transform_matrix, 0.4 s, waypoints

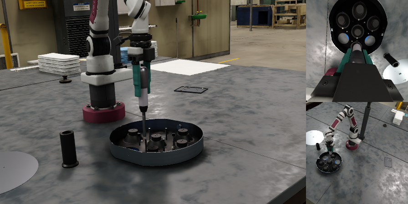R 352 -79 177, -1 -1 -100, 21 -98 1, 35. Camera 1169 -741 435, -73 63 -27, 66 75 -5
matrix: 0.978 0.206 -0.006 0.352 0.206 -0.978 -0.015 -0.079 -0.009 0.013 -1.000 0.177; gripper: 0.035

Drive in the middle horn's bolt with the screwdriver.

matrix: 0.979 0.206 -0.002 0.371 0.206 -0.979 -0.005 -0.077 -0.003 0.005 -1.000 0.188; gripper: 0.000
